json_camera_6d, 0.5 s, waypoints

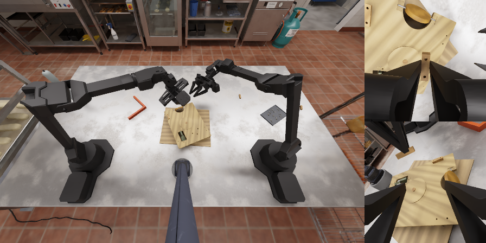R 61 -152 676, -66 74 10, -41 -47 78, 46. L -8 -98 625, 34 39 86, 73 -69 2, 8. Head 0 60. Camera 1412, 0 -50 -87
{"right": {"position": [0.061, -0.152, 0.676], "rotation": [-0.629, -0.480, -0.612, -0.405, -0.469, 0.785], "gripper": 0.046}, "left": {"position": [-0.008, -0.098, 0.625], "rotation": [-0.596, -0.615, 0.516, 0.726, -0.688, 0.019], "gripper": 0.008}, "head": [0.001, 1.046]}

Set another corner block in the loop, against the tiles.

{"right": {"position": [0.104, -0.143, 0.687], "rotation": [-0.848, -0.457, -0.270, -0.021, -0.480, 0.877], "gripper": 0.046}, "left": {"position": [-0.017, 0.038, 0.613], "rotation": [-0.431, -0.765, 0.479, 0.899, -0.409, 0.157], "gripper": 0.000}, "head": [0.001, 1.046]}
